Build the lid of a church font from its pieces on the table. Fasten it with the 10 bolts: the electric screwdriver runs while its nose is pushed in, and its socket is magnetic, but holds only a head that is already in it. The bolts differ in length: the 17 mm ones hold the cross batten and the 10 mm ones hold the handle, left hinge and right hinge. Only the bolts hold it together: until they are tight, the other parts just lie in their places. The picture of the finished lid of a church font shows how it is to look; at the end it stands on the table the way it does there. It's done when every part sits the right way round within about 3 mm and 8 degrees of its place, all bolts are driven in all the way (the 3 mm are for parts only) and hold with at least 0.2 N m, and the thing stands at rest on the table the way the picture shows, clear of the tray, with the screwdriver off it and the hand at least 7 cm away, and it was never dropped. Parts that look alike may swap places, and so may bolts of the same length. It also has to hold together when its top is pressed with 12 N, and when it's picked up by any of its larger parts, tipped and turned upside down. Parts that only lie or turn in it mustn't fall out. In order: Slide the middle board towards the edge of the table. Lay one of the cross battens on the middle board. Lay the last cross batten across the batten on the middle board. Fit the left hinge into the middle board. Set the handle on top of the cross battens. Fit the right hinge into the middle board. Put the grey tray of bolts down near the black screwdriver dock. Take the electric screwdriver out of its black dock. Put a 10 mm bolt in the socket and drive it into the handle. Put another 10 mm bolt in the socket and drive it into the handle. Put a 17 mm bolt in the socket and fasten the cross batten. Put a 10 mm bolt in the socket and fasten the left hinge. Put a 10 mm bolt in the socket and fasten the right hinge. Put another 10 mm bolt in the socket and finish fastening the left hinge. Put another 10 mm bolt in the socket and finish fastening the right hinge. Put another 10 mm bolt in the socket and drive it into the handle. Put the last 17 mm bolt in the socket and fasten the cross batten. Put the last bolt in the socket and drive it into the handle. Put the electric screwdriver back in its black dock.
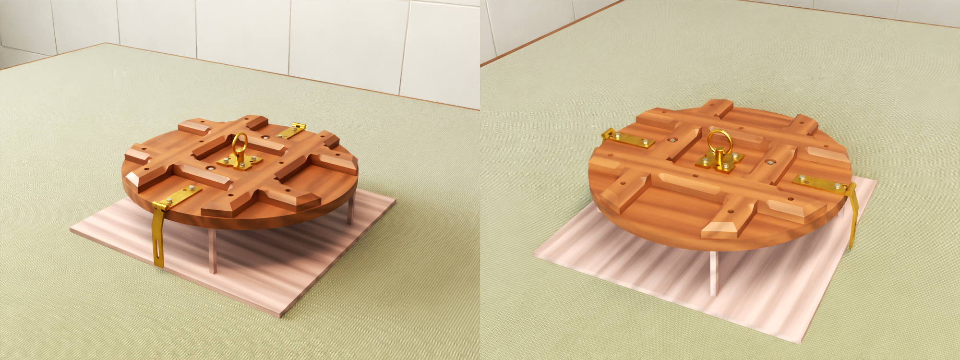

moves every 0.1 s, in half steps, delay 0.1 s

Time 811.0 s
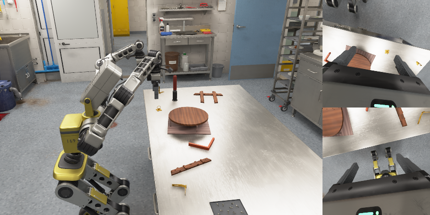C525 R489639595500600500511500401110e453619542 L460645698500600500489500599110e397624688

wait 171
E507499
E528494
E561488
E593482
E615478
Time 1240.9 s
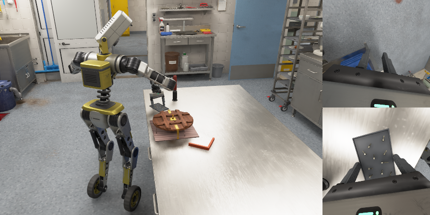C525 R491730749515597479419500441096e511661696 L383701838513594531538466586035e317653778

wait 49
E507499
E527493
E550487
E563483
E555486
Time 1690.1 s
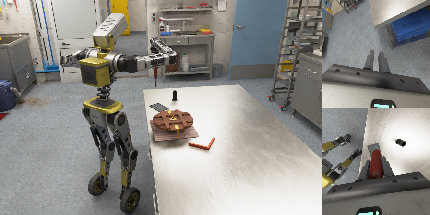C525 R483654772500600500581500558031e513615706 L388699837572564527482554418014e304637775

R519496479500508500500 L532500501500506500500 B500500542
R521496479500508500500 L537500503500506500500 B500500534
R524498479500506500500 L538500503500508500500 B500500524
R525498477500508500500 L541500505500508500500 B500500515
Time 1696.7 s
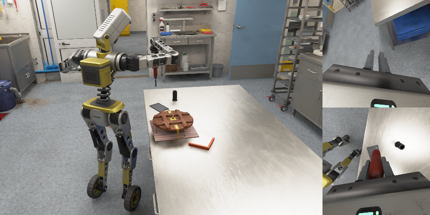C525 R486654774500600500581500559031e517617712 L385698837571564528483554418014e302647768

R588516525
R589518526
R591520527
R588520528
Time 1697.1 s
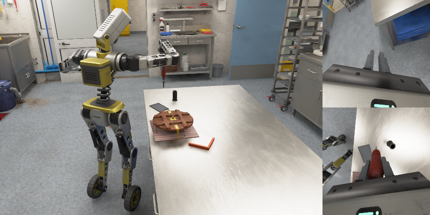C525 R506659780499600500581501559031e518618711 L386698837571564528483554418014e302647768

R584518527
R572516523
R552510517
R530504509
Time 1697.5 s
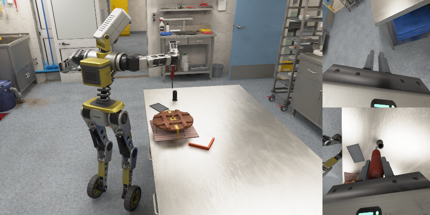C525 R521663785499600500581501559031e516619714 L386699837571564528483554418014e302647768

R512498504
R502498501
hold
hold
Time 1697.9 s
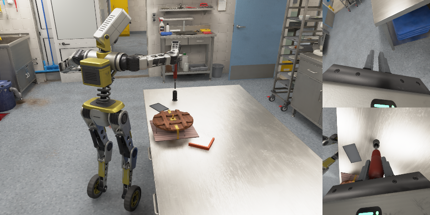C525 R526664786500600500581500559031e515618716 L386698837571564528483554418014e302647768

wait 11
R500500500
R500504500
R498514499
R498528499
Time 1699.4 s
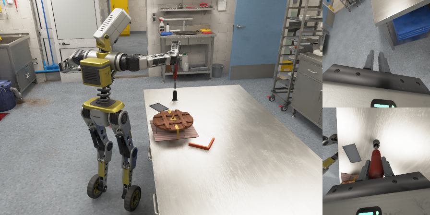C525 R525664786500600500581500559031e515619716 L386698837571564528483554418014e302647768

R500542500e502512497
R500550500
R500552500
R502552501
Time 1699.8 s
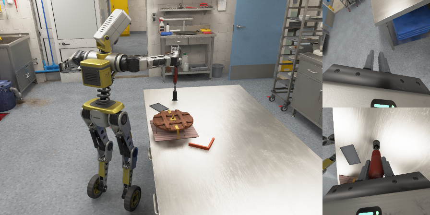C525 R525673786500600500581500559031e515622715 L386699837571564527483554418014e301648768

R502554501
R502548501
R500538500
R500526500
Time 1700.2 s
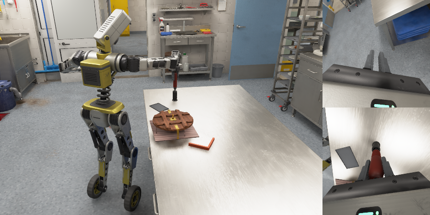C525 R526685787500600500581500559031e514627715 L386698837571564528483554418014e301648768

R499516502
R499508502
R500504500
hold
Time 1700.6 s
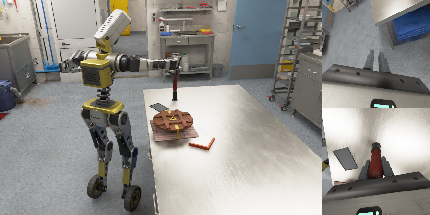C525 R525689787499600500581501559031e514629716 L385699837571564528483554418014e301648768

hold
hold
hold
R501500498501502498535
hold
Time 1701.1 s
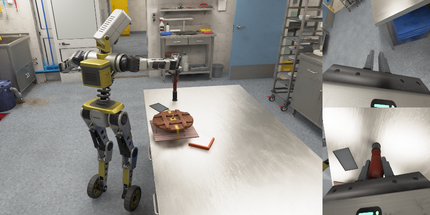C525 R525690787499600500581500559031e514630715 L385699837571564528483554418014e301648768

R503500500498500499500
hold
hold
R497500500
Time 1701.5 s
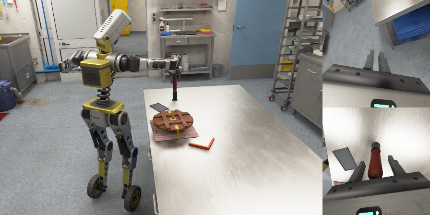C525 R526690787500600500581500559066e514630716 L386699837571564528483554418014e301648768

hold
R500492500
R501482498
R500462497
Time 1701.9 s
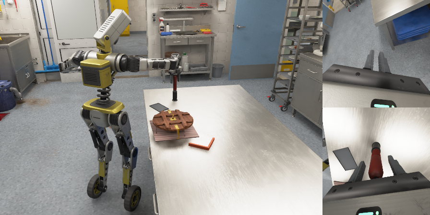C525 R526689787500600500581500559066e514629716 L386699837571564528483554418014e301648768

R498446499
R498438499
R500436500
R500434500
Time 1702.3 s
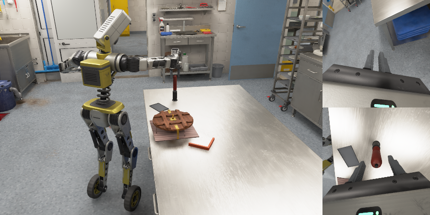C525 R525677786500600500581500559066e515625715 L385698837571564528483554418014e301648768

R497436500
R497448500
R500466500
R501482498
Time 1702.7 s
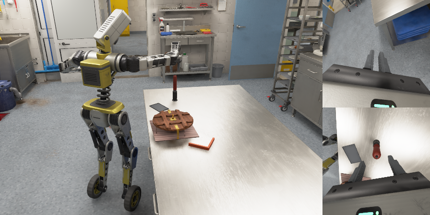C525 R525665786500600500581500559066e515620716 L385698837571564528483554418014e301648768

hold
hold
hold
hold
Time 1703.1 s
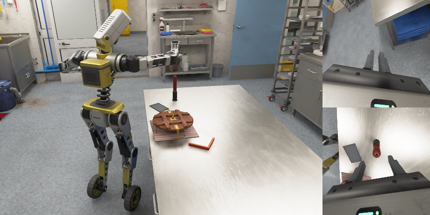C525 R525663786500600500581500559066e515619716 L385698837571564528483554418014e301648768

hold
hold
hold
hold
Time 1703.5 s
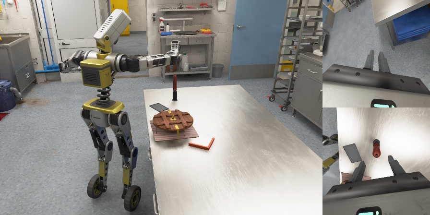C525 R525663786500600500581500559066e515619716 L385698837571564528483554418014e301648768

hold
hold
hold
hold
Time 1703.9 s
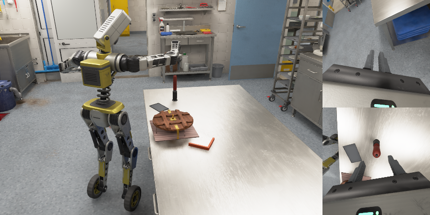C525 R525663786500600500581500559066e515619716 L385698837571564528483554418014e301648768

done
